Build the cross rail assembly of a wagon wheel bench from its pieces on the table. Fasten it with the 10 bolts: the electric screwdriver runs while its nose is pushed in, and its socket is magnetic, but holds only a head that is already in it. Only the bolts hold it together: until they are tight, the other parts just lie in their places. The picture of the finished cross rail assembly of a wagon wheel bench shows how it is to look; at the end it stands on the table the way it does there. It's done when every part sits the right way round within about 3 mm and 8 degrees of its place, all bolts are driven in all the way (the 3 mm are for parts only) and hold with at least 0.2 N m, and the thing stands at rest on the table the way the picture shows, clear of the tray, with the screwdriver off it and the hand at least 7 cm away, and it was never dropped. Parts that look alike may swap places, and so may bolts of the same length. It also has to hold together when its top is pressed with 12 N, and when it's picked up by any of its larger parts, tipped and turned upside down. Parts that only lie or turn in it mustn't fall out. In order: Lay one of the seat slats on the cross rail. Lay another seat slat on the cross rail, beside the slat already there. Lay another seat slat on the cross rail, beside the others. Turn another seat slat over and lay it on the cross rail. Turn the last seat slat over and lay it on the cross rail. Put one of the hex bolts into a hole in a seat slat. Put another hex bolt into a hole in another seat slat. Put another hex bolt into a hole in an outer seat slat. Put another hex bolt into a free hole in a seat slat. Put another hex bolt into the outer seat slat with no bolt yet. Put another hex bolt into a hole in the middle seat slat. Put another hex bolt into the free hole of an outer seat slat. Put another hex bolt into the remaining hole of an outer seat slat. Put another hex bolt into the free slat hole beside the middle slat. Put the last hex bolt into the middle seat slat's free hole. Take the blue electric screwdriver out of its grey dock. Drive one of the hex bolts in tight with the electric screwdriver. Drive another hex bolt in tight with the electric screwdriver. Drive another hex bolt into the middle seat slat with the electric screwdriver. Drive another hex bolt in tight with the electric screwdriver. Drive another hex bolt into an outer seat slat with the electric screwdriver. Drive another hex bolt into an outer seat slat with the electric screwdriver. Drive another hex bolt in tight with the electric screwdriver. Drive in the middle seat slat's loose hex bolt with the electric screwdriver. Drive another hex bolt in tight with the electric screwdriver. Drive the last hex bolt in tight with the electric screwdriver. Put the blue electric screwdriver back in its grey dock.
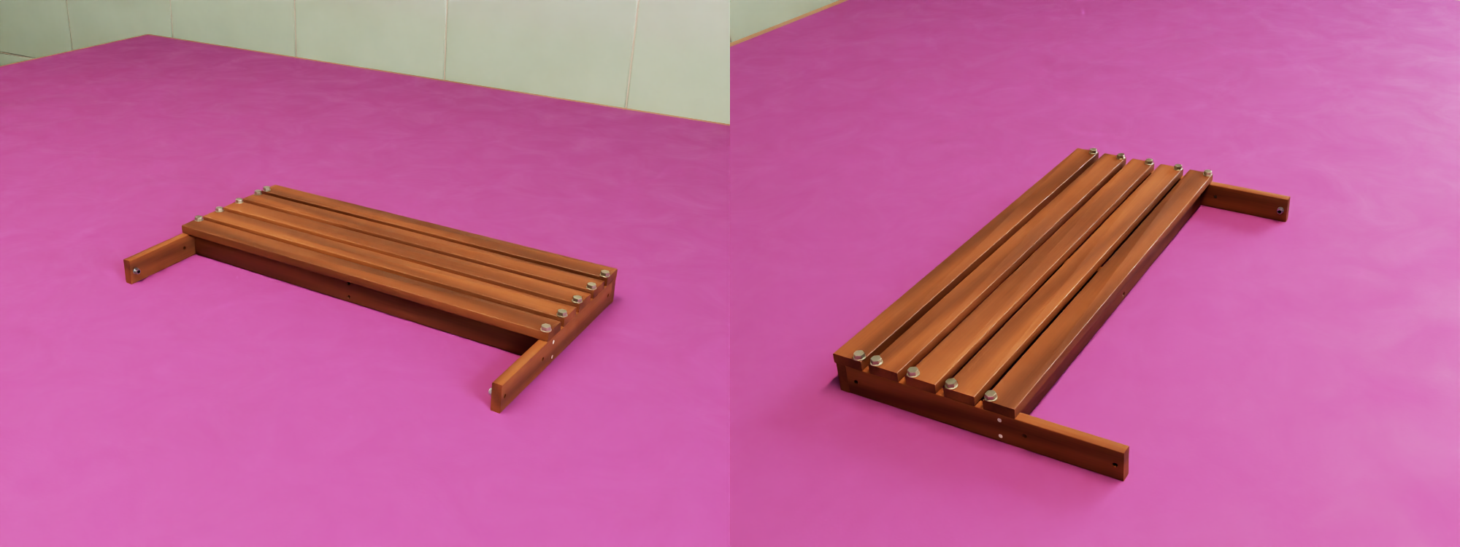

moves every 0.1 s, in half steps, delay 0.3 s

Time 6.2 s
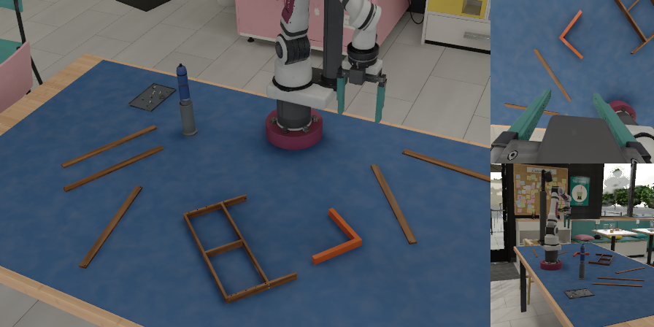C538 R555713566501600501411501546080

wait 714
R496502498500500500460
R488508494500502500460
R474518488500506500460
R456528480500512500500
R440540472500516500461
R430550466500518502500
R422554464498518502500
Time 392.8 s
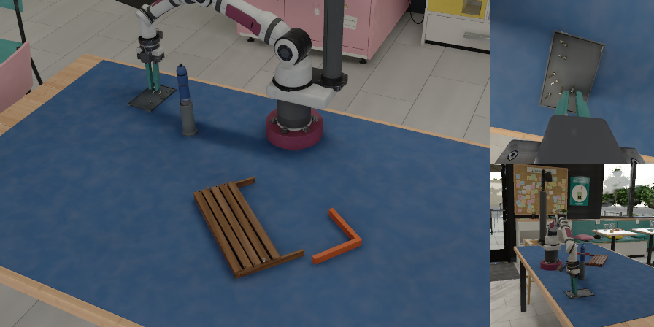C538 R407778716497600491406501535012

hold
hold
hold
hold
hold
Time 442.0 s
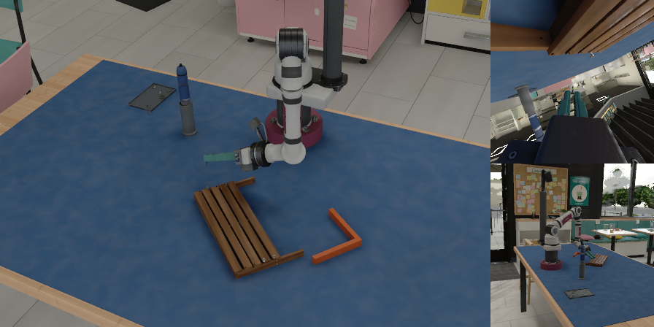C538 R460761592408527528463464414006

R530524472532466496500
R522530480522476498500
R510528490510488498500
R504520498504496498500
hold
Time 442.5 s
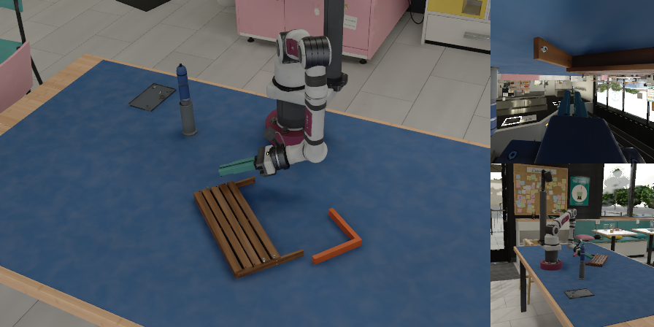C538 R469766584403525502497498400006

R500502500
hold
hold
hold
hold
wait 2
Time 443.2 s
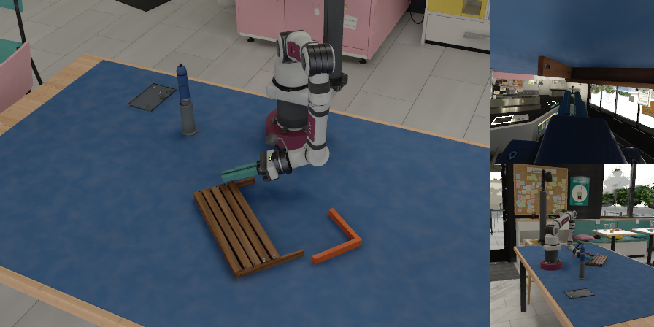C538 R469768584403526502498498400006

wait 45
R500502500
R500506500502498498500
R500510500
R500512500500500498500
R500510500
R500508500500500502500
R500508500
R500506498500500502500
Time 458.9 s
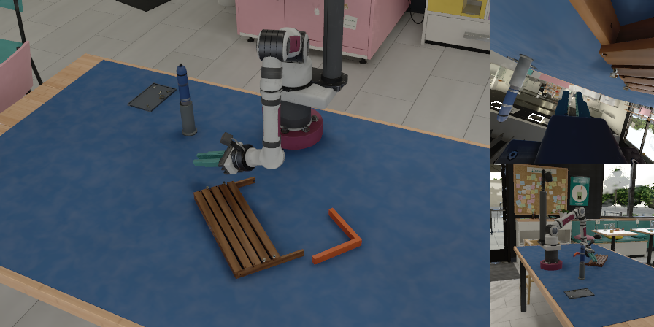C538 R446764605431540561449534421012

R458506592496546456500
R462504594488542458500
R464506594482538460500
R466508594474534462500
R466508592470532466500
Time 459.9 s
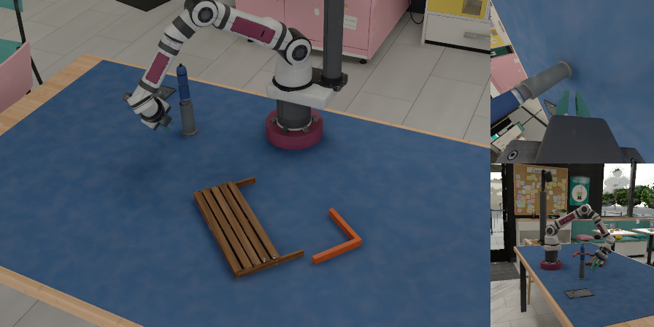C538 R426768651518579559440556443012

R458512590460514508500
R456512590462510514500
R454510588466508520500
R452510586472508526500
R454512580478506530500
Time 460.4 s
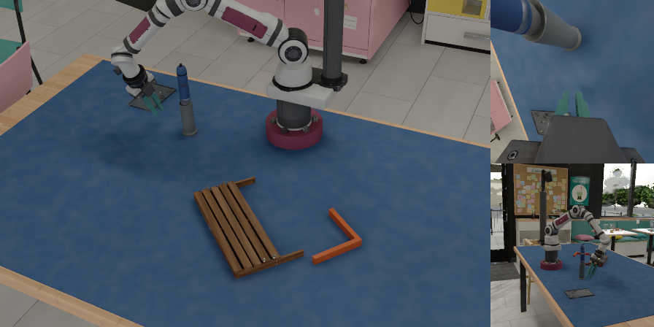C538 R414771676522596518430528435012

R462518566484504528500
R472526550492502522500
R484524530496502512500
R492520512
R496512502500500502500
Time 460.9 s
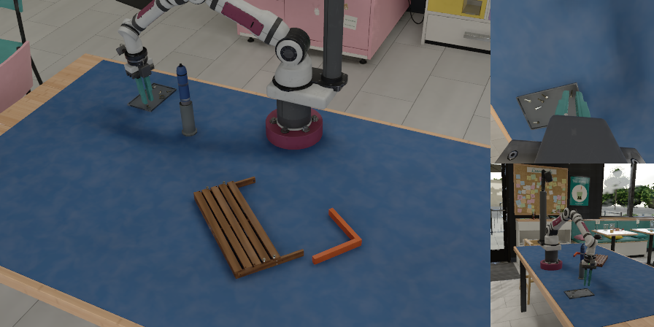C538 R404776693501600501424502435012

R498504500
hold
hold
hold
hold
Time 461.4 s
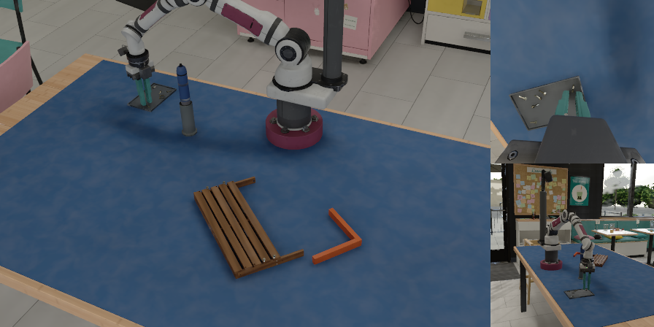C538 R403778694500600501424501436012

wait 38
R500504500500500502500
R500506500
R500508502500500502500
R500508502
R500508500
R498508500500500500488
hold
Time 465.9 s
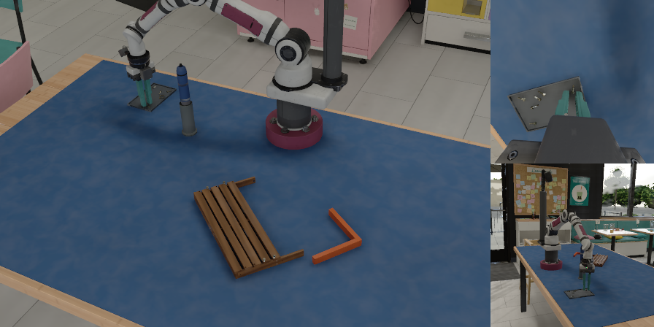C538 R403779694499600501424500436012

R500502500
hold
hold
hold
hold
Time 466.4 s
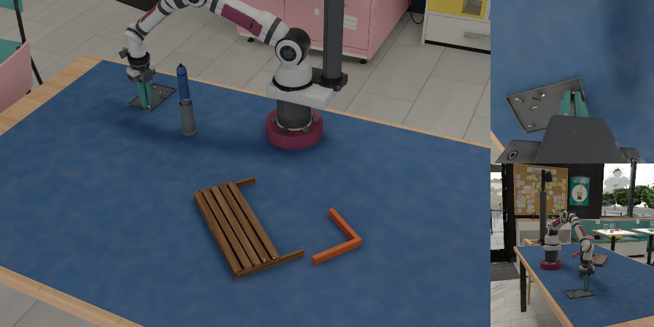C538 R403780694499600501424500436006

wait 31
R500500500
R500490500
R500478498
R502470494500504498500
R502466486498508496500
R506476464492520492500
R512490438488532486500
R518502416486544478500
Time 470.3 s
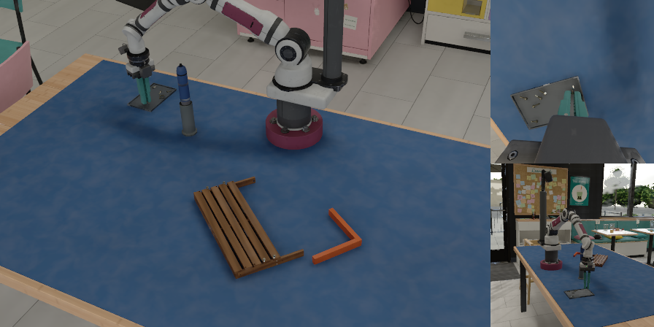C538 R403774693500600501422500438006

R524508400486554472500
R527508390486560466500
R531508386488560462500
R533506388492558460500
R537504390496558458500
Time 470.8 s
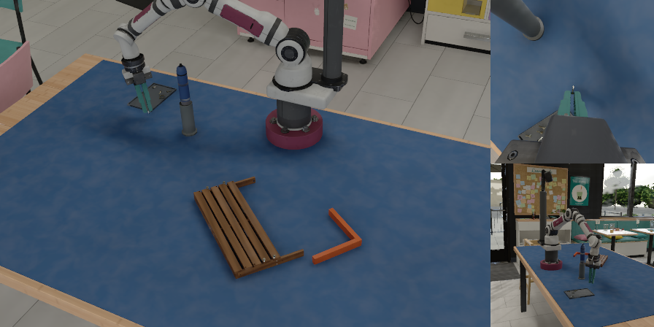C538 R410774667520597484404517480006

R539498392500556456500
R541496392502554454500
R544494396506552452500
R546492398508550448500
R546490402512548448500
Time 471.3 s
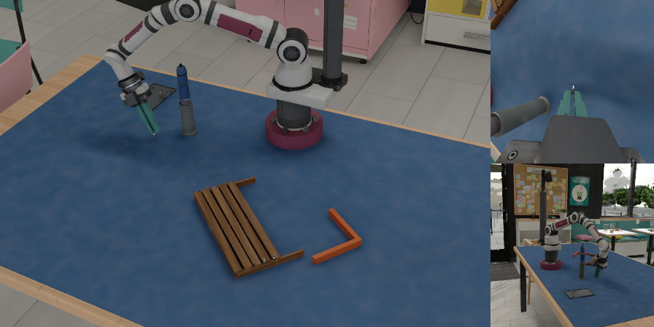C538 R419774641541586470416548523006

R546490406516546446500
R546488410518542446500
R546486414520540444500
R544484416524536444500
R544484418526534444500
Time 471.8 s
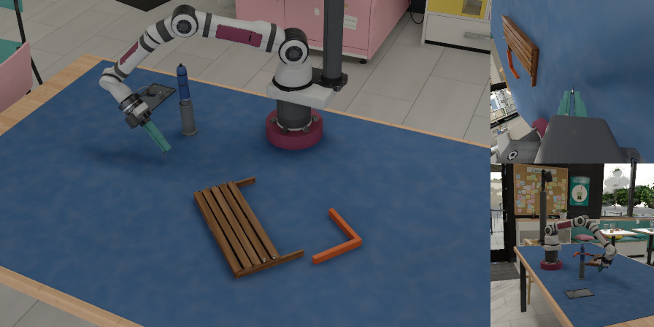C538 R431771616562567459463572559006

R546484420530532442500
R544484424532528442500
R542484426532524442500
R542484428534524442500
R540486434536520444500
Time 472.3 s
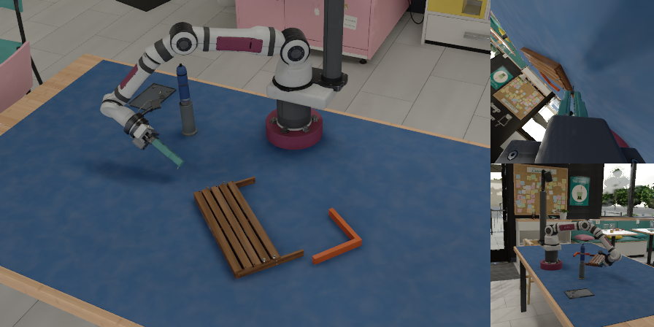C538 R443767595577543453518557580006

R534488440534516446500
R526500450530512456500
R520514464522508468500
R514520480512506480500
R506520492506504490500
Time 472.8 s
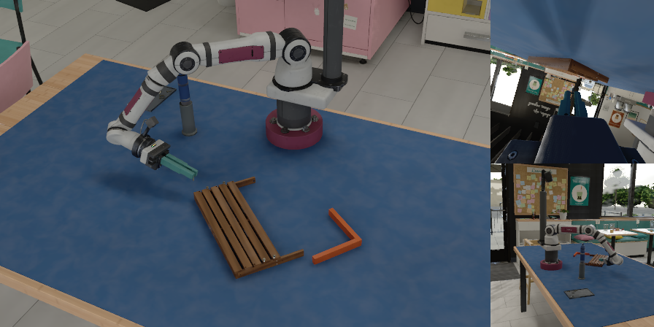C538 R453765577585518450549510587006

R500514498
hold
R500500500
hold
hold
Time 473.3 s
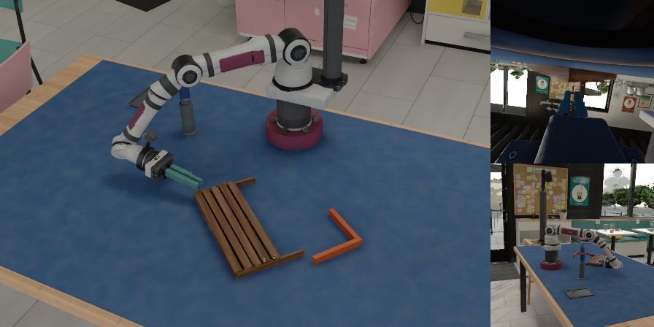C538 R454768576585514449551503586006

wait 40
R500502500
R500506500498500498500
R500508500
R500510500
R500512500
R500510500502502502500
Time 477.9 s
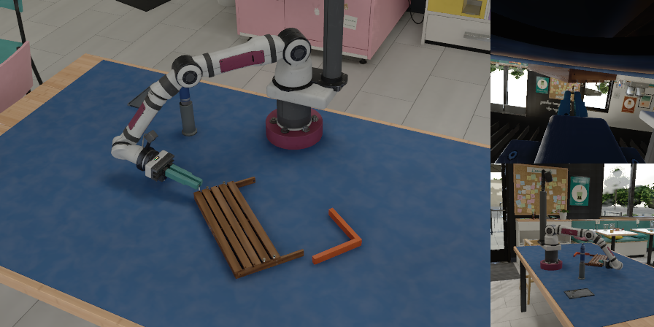C538 R454769576585513449551504586006

hold
R498502500
R498504500
R498504500
R500504500
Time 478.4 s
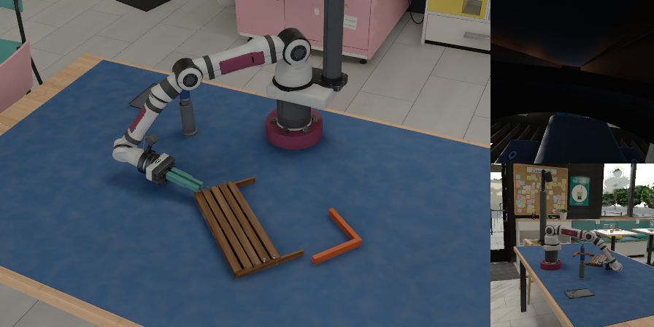C538 R454771576585514448552503586006

R500502500
hold
hold
hold
hold
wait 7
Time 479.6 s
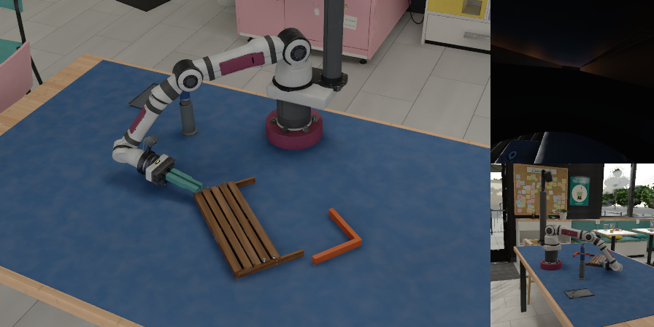C538 R454771576585514448552503586006

hold
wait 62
R500500500500500500514
R500500500500500500506
hold
hold
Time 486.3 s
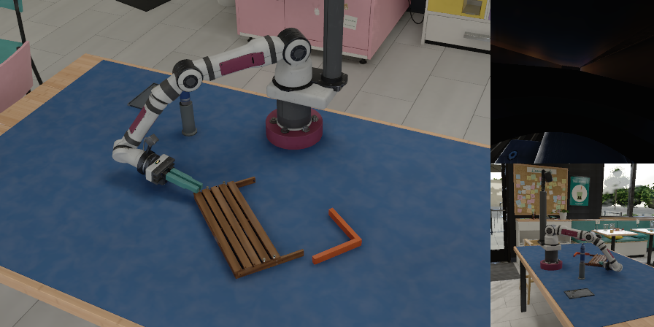C538 R454772576585514448552504586006

hold
hold
R500496500
R500486500
R498474502
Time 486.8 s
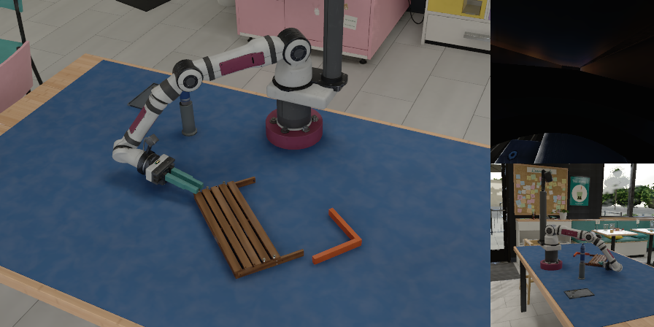C538 R454772576585514448552503586012

R496462506502502502500
R488458514502504502500
R478458528502508502500
R468462546504512504500
R458464564508516506500
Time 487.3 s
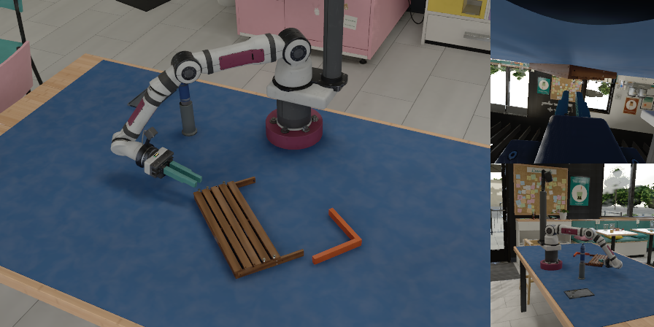C538 R452764577583516447553503585012

R454468578510520506500
R452472586510522508500
R454476590510524508500
R460480594512524508500
R466484596512524506500
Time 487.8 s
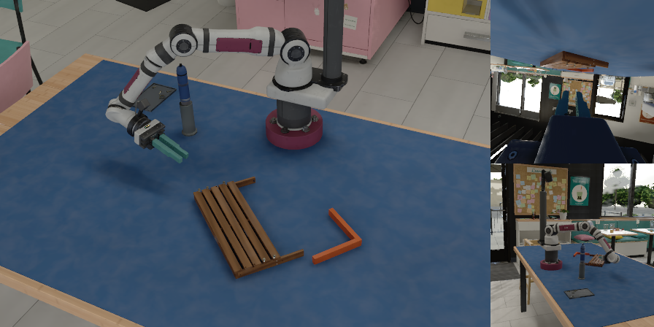C538 R441755594572524435567502575012

R468488598514526506500
R470492600514528506500
R474496602514528506500
R478500602514528506500
R480502604514528504500
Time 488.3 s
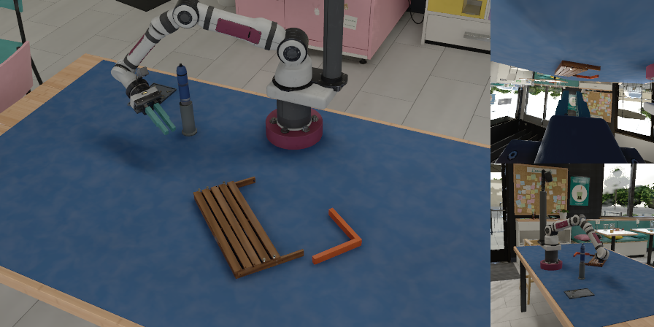C538 R431751620552536423583499556012

R480504604514528504500
R482508604514528504500
R484512604514528504500
R484514606516530502500
R482518606516532502500
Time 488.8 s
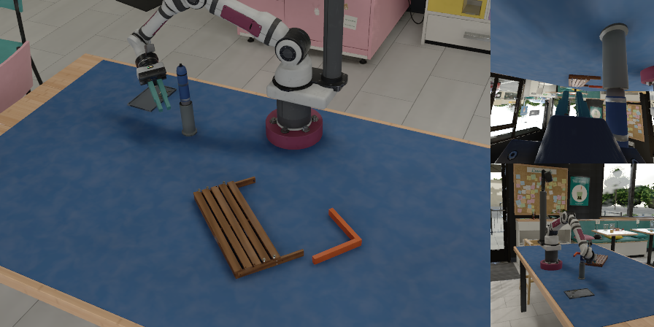C538 R425752648528548417595498531012

R482522606514532502500
R480524606514532502500
R478526606516532502500
R476530606516532500500
R476534606514532500500
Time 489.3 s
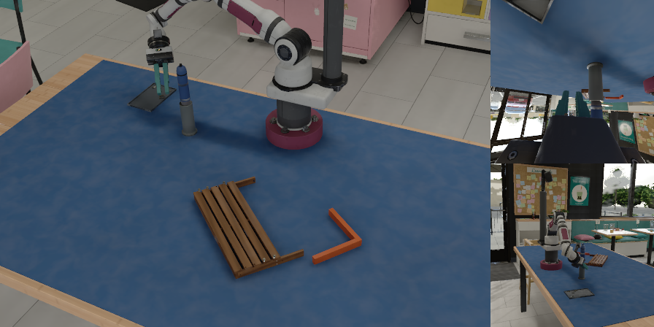C538 R420756676504558419600498503012

R474538604514534500500
R474542598514532500500
R478548586512528502500
R482552562510522502500
R486550538506514500500
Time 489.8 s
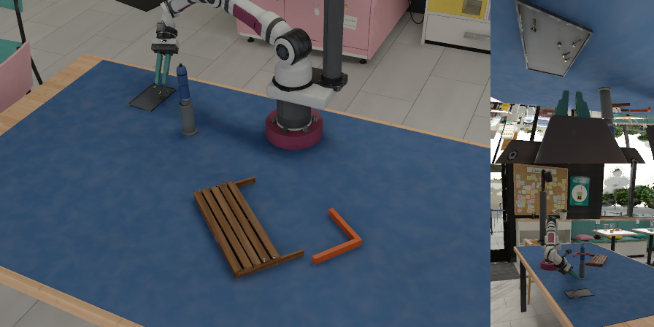C538 R413766705480568429596499472012

R492540520504508500500
R496526510
hold
hold
hold
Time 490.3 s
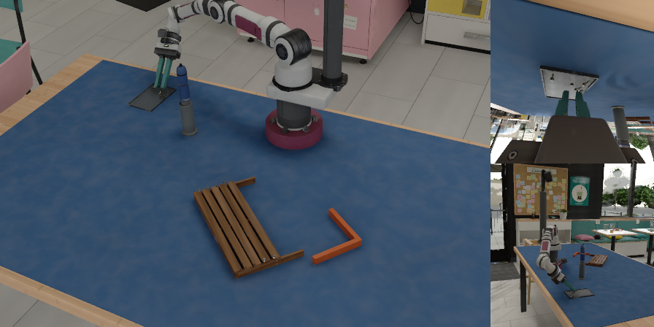C538 R411776712474570434593500464012

hold
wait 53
R500502500
R500504500500502500500
R500508500
R500508500
